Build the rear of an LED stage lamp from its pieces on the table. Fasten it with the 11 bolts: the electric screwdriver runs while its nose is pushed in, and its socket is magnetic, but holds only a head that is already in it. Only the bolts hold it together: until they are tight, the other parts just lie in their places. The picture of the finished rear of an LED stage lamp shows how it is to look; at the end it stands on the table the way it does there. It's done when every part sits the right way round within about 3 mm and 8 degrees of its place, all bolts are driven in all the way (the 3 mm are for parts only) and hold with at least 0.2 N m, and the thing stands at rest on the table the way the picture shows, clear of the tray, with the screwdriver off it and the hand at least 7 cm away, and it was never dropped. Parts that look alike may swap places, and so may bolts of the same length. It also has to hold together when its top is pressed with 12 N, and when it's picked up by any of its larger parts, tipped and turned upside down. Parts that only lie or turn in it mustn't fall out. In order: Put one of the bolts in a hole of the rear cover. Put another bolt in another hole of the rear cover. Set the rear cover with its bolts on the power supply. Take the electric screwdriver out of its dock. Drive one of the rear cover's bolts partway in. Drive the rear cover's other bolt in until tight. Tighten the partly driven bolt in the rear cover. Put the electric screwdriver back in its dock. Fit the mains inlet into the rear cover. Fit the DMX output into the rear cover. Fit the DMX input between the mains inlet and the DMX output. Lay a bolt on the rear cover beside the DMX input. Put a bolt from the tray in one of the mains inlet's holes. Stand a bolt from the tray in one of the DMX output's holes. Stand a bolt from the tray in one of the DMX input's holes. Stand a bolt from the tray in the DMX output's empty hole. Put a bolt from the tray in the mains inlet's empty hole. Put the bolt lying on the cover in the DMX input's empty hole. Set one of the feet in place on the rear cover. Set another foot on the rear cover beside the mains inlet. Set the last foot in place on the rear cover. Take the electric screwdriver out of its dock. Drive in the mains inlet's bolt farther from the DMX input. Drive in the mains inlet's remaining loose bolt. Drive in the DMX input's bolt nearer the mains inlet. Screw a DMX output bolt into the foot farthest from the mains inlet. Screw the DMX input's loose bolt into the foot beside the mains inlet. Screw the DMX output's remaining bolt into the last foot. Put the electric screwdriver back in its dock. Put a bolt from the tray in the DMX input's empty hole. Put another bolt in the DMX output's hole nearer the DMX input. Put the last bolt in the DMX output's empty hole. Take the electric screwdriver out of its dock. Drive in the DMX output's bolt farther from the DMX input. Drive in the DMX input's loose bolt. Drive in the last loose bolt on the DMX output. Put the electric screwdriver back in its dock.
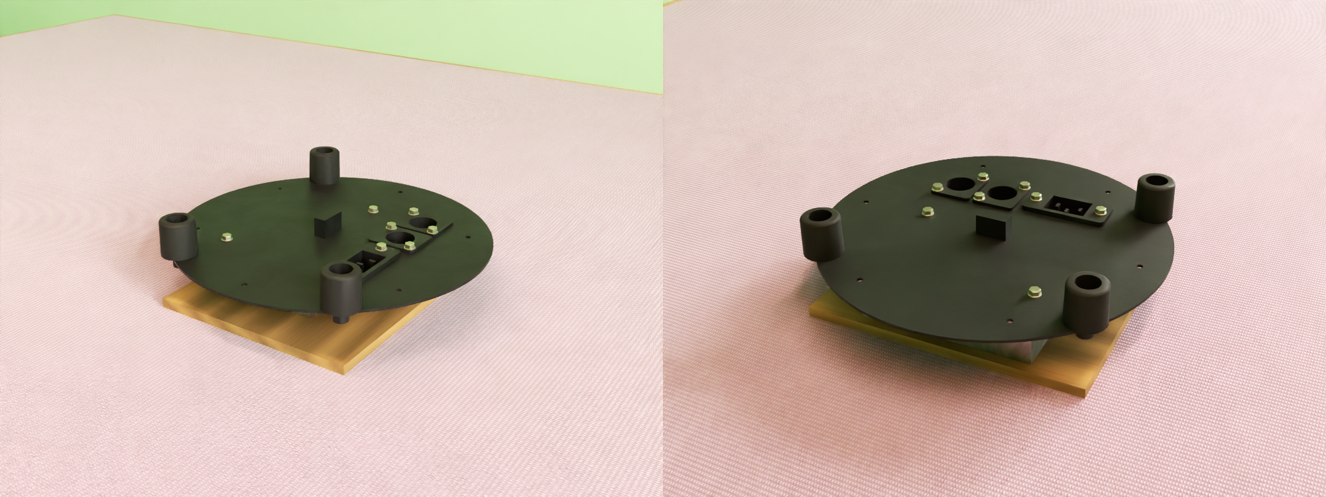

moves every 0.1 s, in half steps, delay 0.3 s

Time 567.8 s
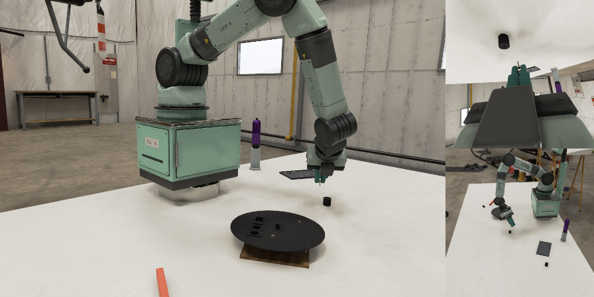C511 R573561471513570570402500518006e528447426

R448492412524522493500
R442494414524522491500
R438498421524520491500
R433498423524522489500
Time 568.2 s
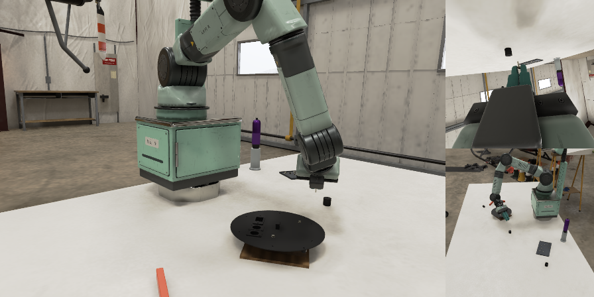C511 R562559448530554579406500535006e511453412

R429496427523522487500
R427496433521522487500
R421500435521522487500
R417502442521522485500
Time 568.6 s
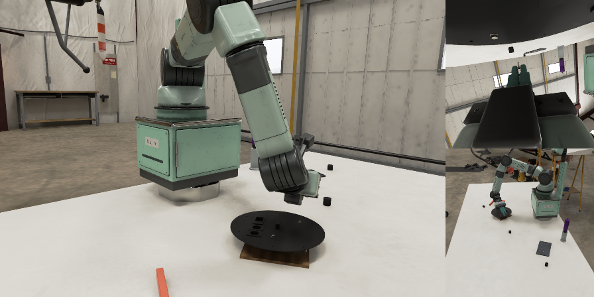C511 R550558434544540580412500548006e493461403

R420506447519522485500
R426510455517520487500
R441514469514514489500
R457516480508510492500
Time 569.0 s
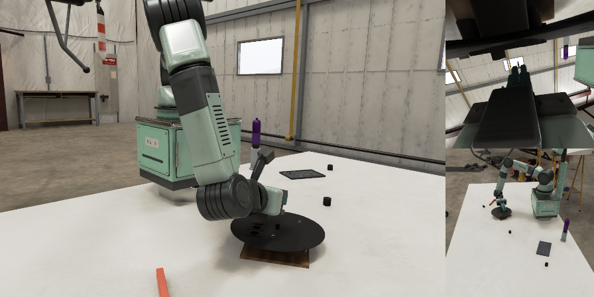C511 R532558420560522577421500562006e474471398

R475514489504506494500
R490510494
R498506498
hold
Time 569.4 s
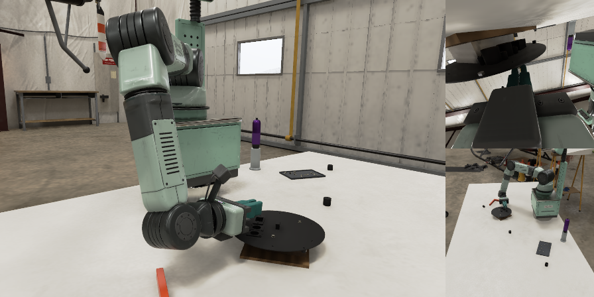C511 R521561414569511571428500570006e464479398

hold
hold
hold
hold
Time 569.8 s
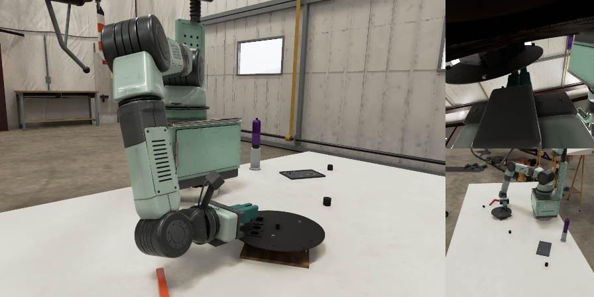C511 R520562413569510571428501570006e464480398

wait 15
R502502498
R502506496
R502508498
R500506500
R500506500
R500506498
R500506498
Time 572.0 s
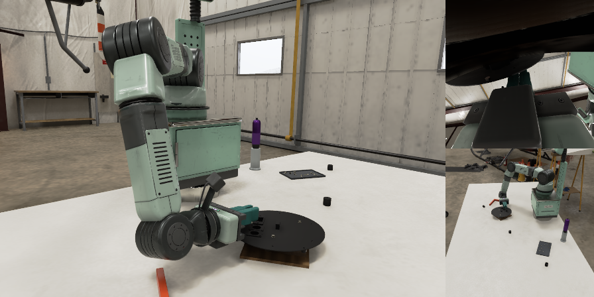C511 R521563413569510571428500570006e464482398

R498508498
R498508500500502502500
R500500500500500500500
hold
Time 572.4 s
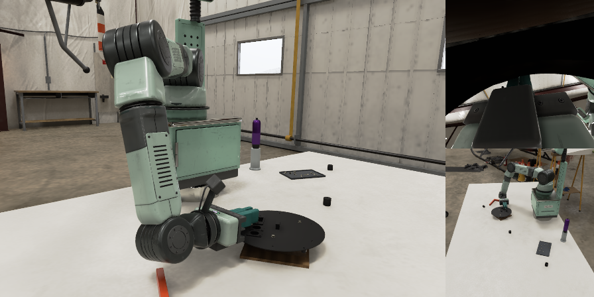C511 R521564413569509571428500570006e465483398

hold
hold
hold
hold
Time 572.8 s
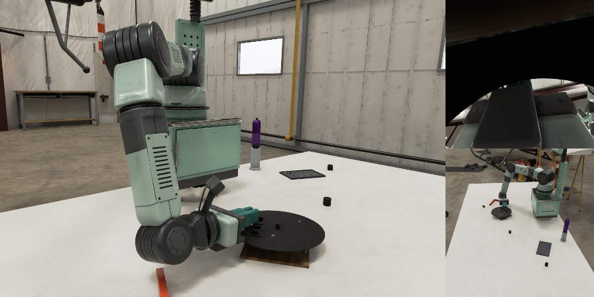C511 R521564413569509571428501570006e465483398

hold
R500498502500500502500
R500496502
R500494500
R500494500
R498498500
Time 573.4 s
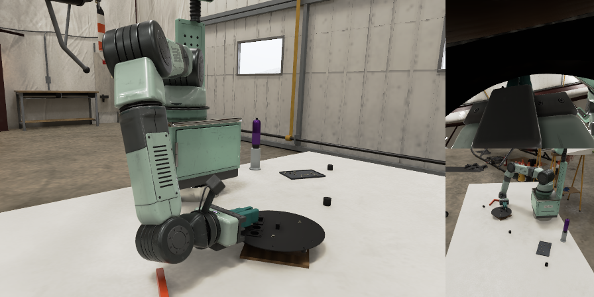C511 R521564413569509571428500570006e465482398

R498504500
R500506500
R500506500
R500506498
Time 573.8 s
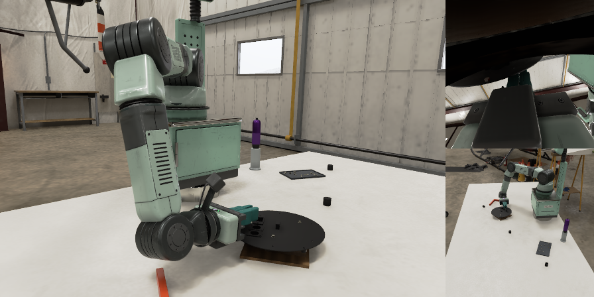C511 R520563413569509571428500570006e464482398

R500508500
R500508500498502502500
R500500500500500500500
hold
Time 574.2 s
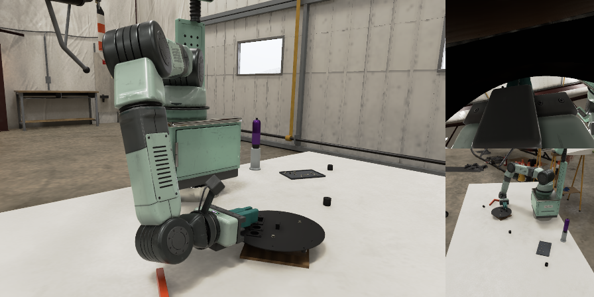C511 R520564413569509572428500569006e465483398

hold
hold
hold
hold
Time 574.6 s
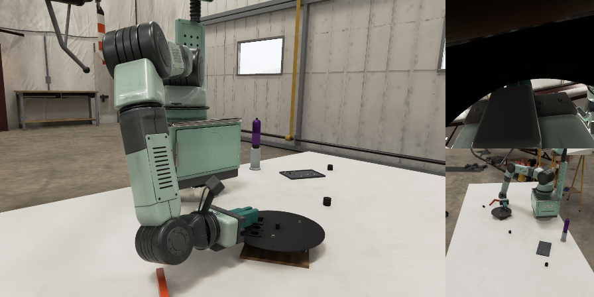C511 R520564413569509572428500569006e465483398

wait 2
R500496502
R502494502498500502500
hold
R502498500
R500500500500502500500
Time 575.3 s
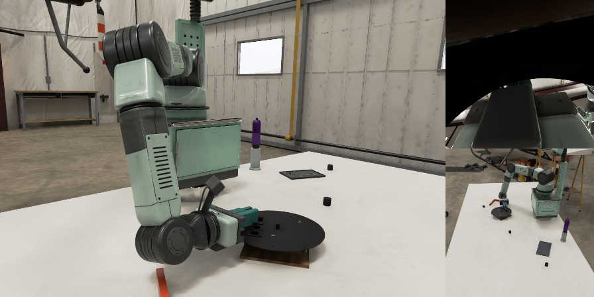C511 R520563413569509572428500569006e465482398

R500504500
R498506498
R500506498
R500506500
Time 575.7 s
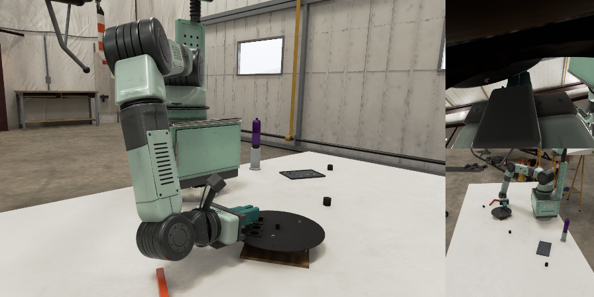C511 R521563413570510571429500570006e464482398

R500508500
R500510500
R500500500
hold
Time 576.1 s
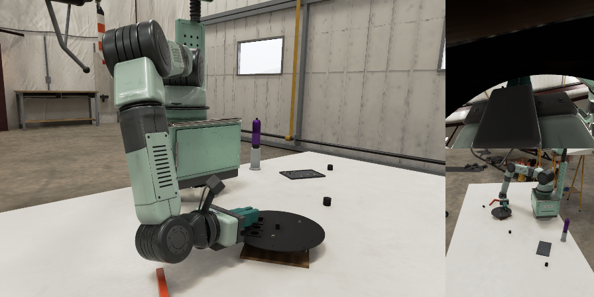C511 R521564413570509571429500570006e464483398

R500500500500500500500
R500500500
hold
hold
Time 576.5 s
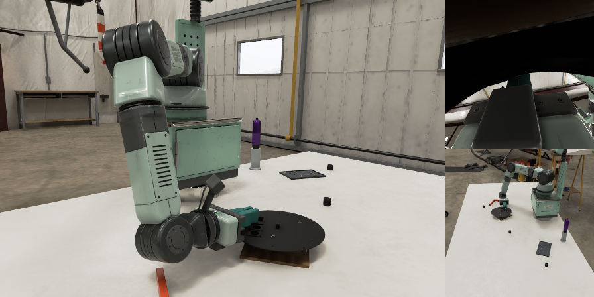C511 R521564413570510571429500570006e464483398

hold
R500498500
R500496500
R500496500
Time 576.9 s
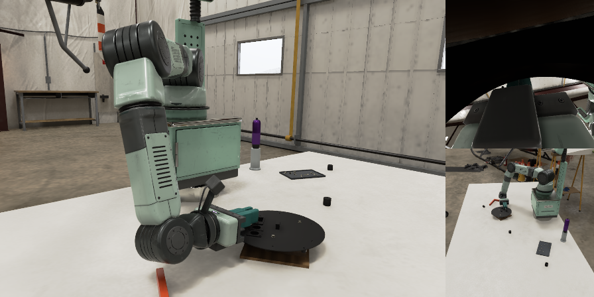C511 R521564413570509571429500570006e464483398

R500496498
R498498498498500500500
R498502500
R500506500
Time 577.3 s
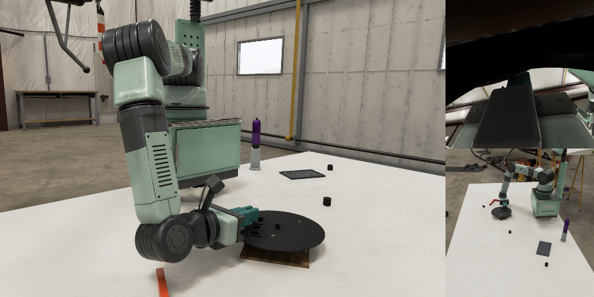C511 R521563413570509571429500570006e464482398

R500506498
R500506500
R498506500
R500508500
